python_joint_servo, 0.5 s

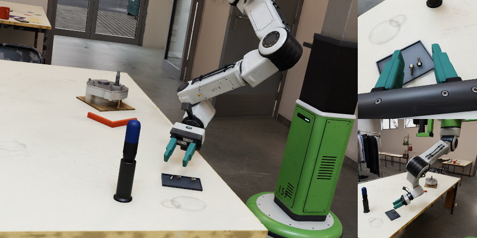R joints -89 73 147 120 17 -91 52, 584 304 60, 51 72 -47, 82 -58 0, 46. Torso joints 511. Base. Camera 1056 1562 553, -33 -90 -27, -94 29 17
arm.servo_j([-1.560, 1.270, 2.561, 2.100, 0.291, -1.592, 0.899])
arm.gripper.move(0.046)
torso.move(0.511)
base.move(0.000, 0.000, 0.000)

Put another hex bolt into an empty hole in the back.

arm.servo_j([-1.600, 1.216, 2.540, 2.042, 0.317, -1.556, 0.936])
arm.gripper.move(0.015)
torso.move(0.510)
